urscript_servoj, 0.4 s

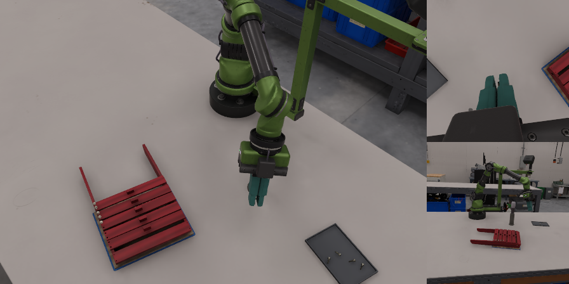R joints -35 27 25 89 -43 59 6, 331 400 180, 30 17 -94, 73 -67 11, 6. Camera 744 731 910, -45 -51 -73, -75 67 0
servoj([-0.6136, 0.4647, 0.4427, 1.5601, -0.7419, 1.0243, 0.1055])
rq_move(239)

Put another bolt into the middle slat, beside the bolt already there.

servoj([-0.4613, 0.4243, 0.3859, 1.5742, -0.7088, 1.0550, 0.1957])
rq_move(255)
